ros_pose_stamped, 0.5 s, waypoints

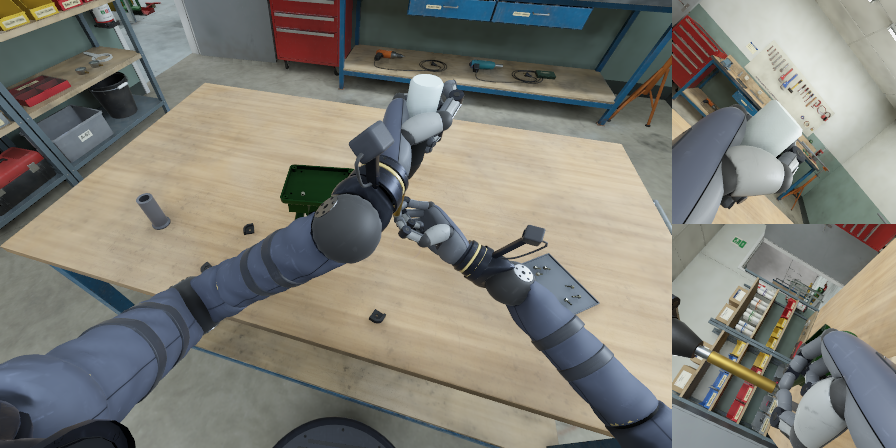R 471 -44 254, -17 96 21, 98 17 0, 0, tips 18 39 106, 19 52 108, 6 45 63, -10 43 56, -22 42 51. L 497 -106 444, 44 -90 9, -88 -44 -19, 0, tips 36 -65 102, 19 -35 74, 6 -33 73, -9 -28 70, -20 -28 68. Base. Head 7 50. Camera 127 9 637, 64 8 -77, 12 -99 0
right_pose: {position: {x: 0.4706, y: -0.0439, z: 0.2540}, orientation: {x: -0.404, y: -0.482, z: -0.500, w: 0.596}}
right_gripper: {position: 0.0000}
right_thumb: {thumb_x: 0.0176, thumb_y: 0.0390, thumb_z: 0.1060}
right_index: {index_x: 0.0194, index_y: 0.0519, index_z: 0.1078}
right_middle: {middle_x: 0.0064, middle_y: 0.0447, middle_z: 0.0629}
right_ring: {ring_x: -0.0100, ring_y: 0.0432, ring_z: 0.0560}
right_little: {little_x: -0.0218, little_y: 0.0418, little_z: 0.0510}
left_pose: {position: {x: 0.4974, y: -0.1063, z: 0.4441}, orientation: {x: 0.536, y: -0.413, z: 0.659, w: 0.329}}
left_gripper: {position: 0.0000}
left_thumb: {thumb_x: 0.0363, thumb_y: -0.0648, thumb_z: 0.1021}
left_index: {index_x: 0.0195, index_y: -0.0349, index_z: 0.0736}
left_middle: {middle_x: 0.0056, middle_y: -0.0327, middle_z: 0.0730}
left_ring: {ring_x: -0.0087, ring_y: -0.0280, ring_z: 0.0701}
left_little: {little_x: -0.0204, little_y: -0.0275, little_z: 0.0682}
base: {forward: 0.0000, left: 0.0000, turn_left: 0.000}
head: {pan: 0.123, tilt: 0.873}

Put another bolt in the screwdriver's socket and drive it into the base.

right_pose: {position: {x: 0.4696, y: -0.0427, z: 0.2549}, orientation: {x: -0.361, y: -0.514, z: -0.447, w: 0.637}}
right_thumb: {thumb_x: 0.0186, thumb_y: 0.0510, thumb_z: 0.1000}
right_index: {index_x: 0.0223, index_y: 0.0370, index_z: 0.0958}
right_middle: {middle_x: 0.0064, middle_y: 0.0441, middle_z: 0.0635}
right_ring: {ring_x: -0.0101, ring_y: 0.0435, ring_z: 0.0559}
right_little: {little_x: -0.0214, little_y: 0.0416, little_z: 0.0513}
left_pose: {position: {x: 0.4872, y: -0.1101, z: 0.4436}, orientation: {x: 0.499, y: -0.459, z: 0.628, w: 0.383}}
left_thumb: {thumb_x: 0.0341, thumb_y: -0.0735, thumb_z: 0.0962}
left_index: {index_x: 0.0206, index_y: -0.0441, index_z: 0.0508}
left_middle: {middle_x: 0.0047, middle_y: -0.0437, middle_z: 0.0541}
left_ring: {ring_x: -0.0106, ring_y: -0.0419, ring_z: 0.0490}
left_little: {little_x: -0.0218, little_y: -0.0388, little_z: 0.0483}
